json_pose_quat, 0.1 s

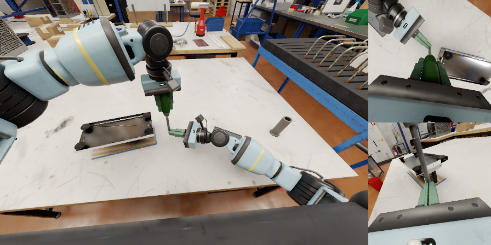R 526 24 89, 34 92 -19, 94 -34 0, 1. L 534 37 236, 0 0 -100, -21 98 0, 31. Base. Camera 195 -6 537, 65 -5 -76, -8 -100 0
{"right": {"position": [0.526, 0.024, 0.089], "rotation": [0.363, -0.633, -0.443, -0.521], "gripper": 0.001}, "left": {"position": [0.534, 0.037, 0.236], "rotation": [0.002, 0.107, -0.994, 0.002], "gripper": 0.031}, "base": [0.000, 0.000, 0.000]}

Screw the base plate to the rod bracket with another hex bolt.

{"right": {"position": [0.526, 0.024, 0.090], "rotation": [0.363, -0.632, -0.443, -0.522], "gripper": 0.000}, "left": {"position": [0.534, 0.036, 0.235], "rotation": [0.002, -0.032, -0.999, 0.002], "gripper": 0.001}}
